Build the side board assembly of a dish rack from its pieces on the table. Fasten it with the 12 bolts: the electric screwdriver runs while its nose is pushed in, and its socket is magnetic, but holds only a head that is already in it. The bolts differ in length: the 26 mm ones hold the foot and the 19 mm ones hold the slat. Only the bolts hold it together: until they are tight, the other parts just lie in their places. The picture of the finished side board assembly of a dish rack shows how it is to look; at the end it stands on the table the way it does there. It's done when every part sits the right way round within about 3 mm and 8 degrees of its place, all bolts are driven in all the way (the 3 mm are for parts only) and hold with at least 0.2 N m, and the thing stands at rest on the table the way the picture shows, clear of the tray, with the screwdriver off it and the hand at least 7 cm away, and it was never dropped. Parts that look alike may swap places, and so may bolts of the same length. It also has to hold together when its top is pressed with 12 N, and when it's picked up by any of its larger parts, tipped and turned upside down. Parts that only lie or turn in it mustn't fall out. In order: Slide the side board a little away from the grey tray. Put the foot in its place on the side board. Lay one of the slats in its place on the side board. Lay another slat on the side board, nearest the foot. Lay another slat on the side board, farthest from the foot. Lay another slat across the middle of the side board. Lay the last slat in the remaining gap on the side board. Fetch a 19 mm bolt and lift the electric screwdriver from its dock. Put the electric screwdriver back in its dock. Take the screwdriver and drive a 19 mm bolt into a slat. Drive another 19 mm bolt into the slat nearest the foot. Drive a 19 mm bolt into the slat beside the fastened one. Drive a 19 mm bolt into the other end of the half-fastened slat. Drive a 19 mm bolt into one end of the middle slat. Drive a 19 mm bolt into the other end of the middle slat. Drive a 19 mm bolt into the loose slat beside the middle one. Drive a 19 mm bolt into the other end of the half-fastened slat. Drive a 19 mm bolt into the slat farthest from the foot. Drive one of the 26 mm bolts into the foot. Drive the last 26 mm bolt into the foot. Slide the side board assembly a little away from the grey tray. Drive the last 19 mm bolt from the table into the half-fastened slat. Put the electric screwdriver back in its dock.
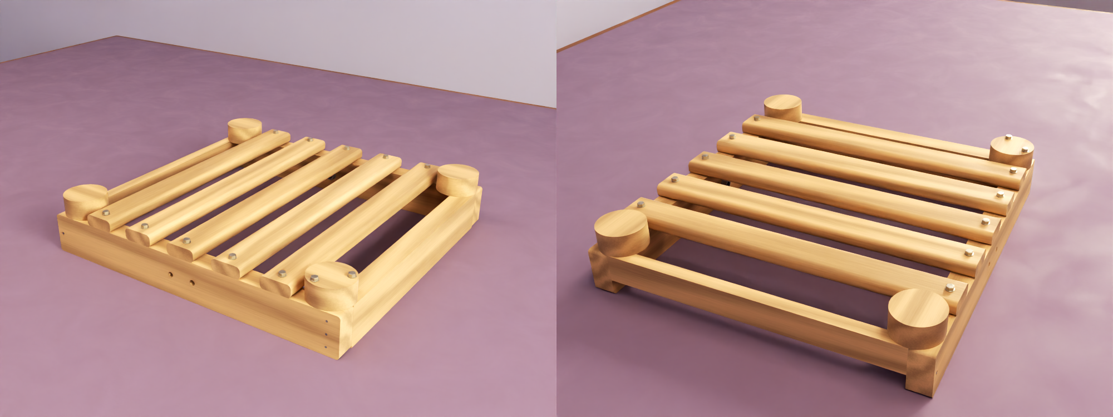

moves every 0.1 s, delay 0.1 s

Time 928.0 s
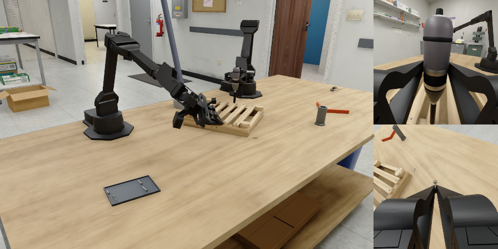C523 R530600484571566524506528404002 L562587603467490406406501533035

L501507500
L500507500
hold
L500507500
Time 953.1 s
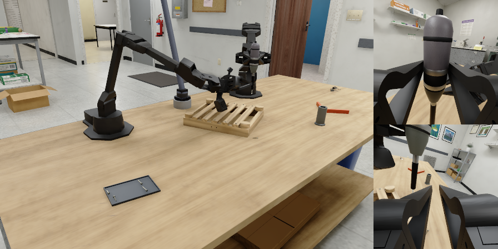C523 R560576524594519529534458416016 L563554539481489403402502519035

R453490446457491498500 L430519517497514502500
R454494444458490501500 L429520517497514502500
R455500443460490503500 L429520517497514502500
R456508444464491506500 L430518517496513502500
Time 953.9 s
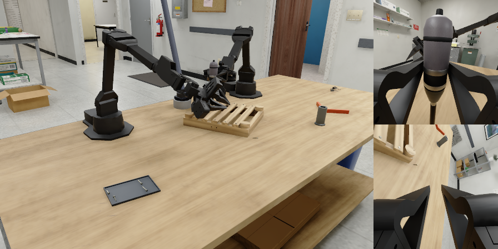C523 R534589491581554523558422475016 L524573548457488410410501543035

R453523442474490513500 L485511505497503502500
R452524442476490515500 L493505503
R449522442478490516500 L497500502
R447521442480490516500 L498496502
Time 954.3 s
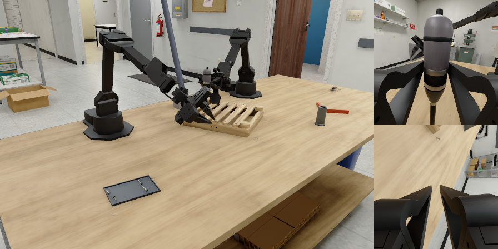C523 R518598474569571515572430502013 L521580549455487411411501545035

R445521443481490517500
R444522445483491517500
R443523447484491518500
R442522449486492519500 L499488502
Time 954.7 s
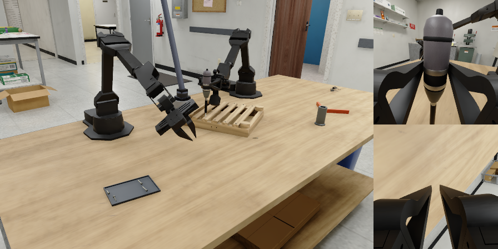C523 R501606458552585507583448521013 L521580549455487411411501545035

R441521450487492519500
R440520450488492520500
R439518450489492520500
R438516450490492521500
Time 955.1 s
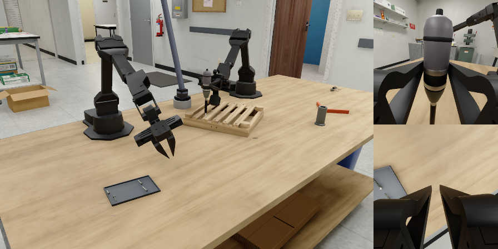C523 R483615444531595500589470534013 L521581549455488411411501545035

R438513451491492521500
R436510451493492522500
R434507452494493522500
R438506457495495520500
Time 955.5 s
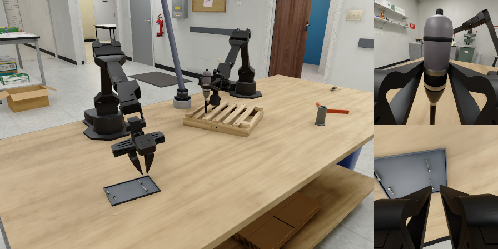C523 R463620430508600496590495544013 L521581549455488411411501545035

R446506463495496518500
R460508473496497513500
R474511482497498508500
R486510489498499504500
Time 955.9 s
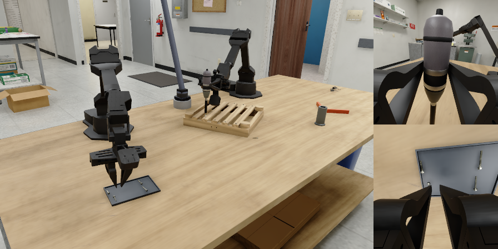C523 R448626421491599494588511547013 L521581549455488411411501545035

R494507492
hold
hold
hold
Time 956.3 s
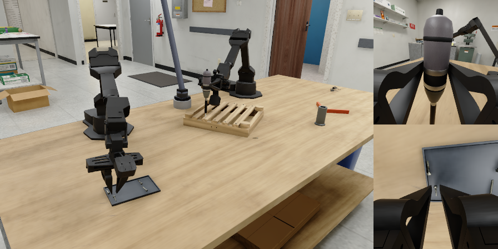C523 R447628420490599493587512547013 L521581549455488411411501545035

hold
hold
hold
hold
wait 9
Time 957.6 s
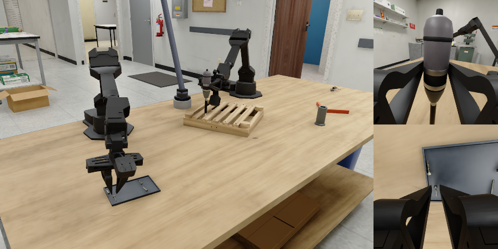C523 R447628420490599493587512547013 L521581549455488411411501545035

hold
hold
hold
hold
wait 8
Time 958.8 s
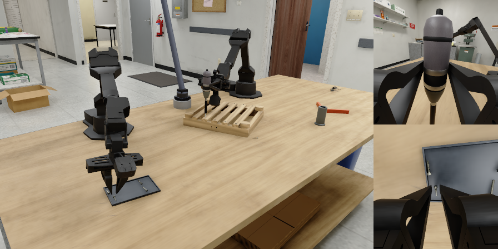C523 R447628420490599493587512547013 L521581549455488411411501545035

hold
hold
hold
hold
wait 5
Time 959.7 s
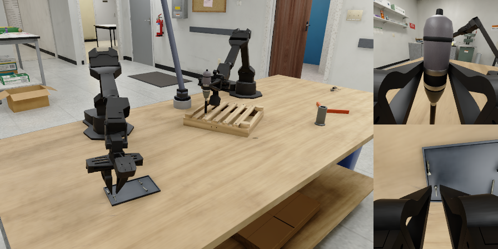C523 R447628420490599493587512547013 L521581549455488411411501545035

hold
hold
hold
hold
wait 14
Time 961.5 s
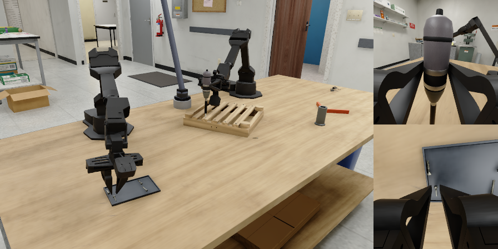C523 R447628420490599493587512547013 L520581549455488411411501545035

hold
hold
hold
hold
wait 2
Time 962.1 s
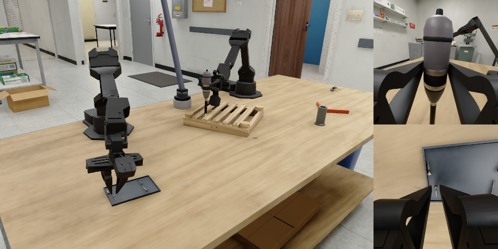C523 R447628420490599493587512547013 L520581549455488411411501545035

hold
hold
hold
hold
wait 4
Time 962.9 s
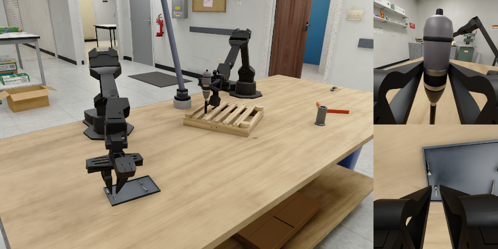C523 R447628420490599493587512547013 L520581549455488411411501545035

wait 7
R500495497
R500499497 L498486501
R499502496499500500500 L497488501497501502500
R499504497 L497492501498501502500
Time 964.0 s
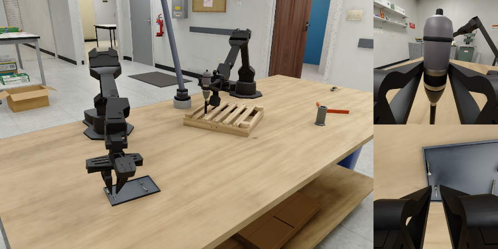C523 R447628420490599493587512547013 L520582549455488411411501545035

R499503497 L497495500
R499501496 L497494500
R499501496
hold
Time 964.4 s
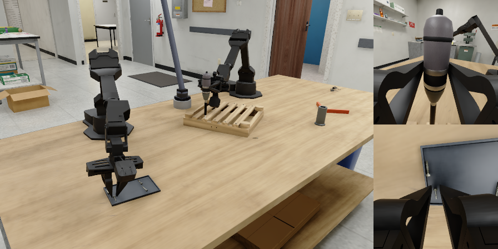C523 R447630420490599494587512548013 L520584549455489411411500545035

L498486501
R499499497499500501494
hold
hold
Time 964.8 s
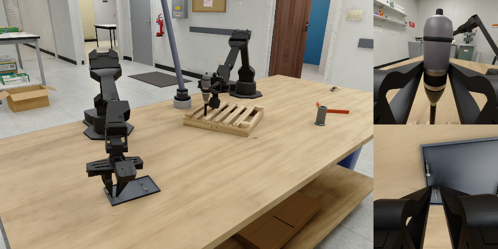C523 R447631420489599493587513548007 L520584549455489411411500545035

R501499498499501500497
hold
hold
R502499499499500500506
